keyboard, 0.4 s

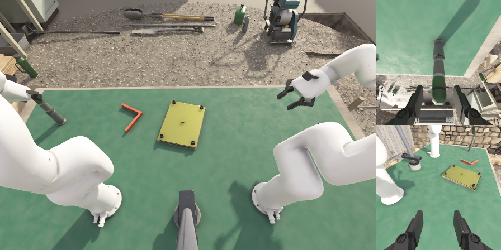R 411 575 497, -79 51 -33, -38 0 92, 55. L -662 578 513, -3 89 46, -100 0 -7, 55. Camera 795, 0 84 55, 100 0 0

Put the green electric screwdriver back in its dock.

L> d1 r30 s16
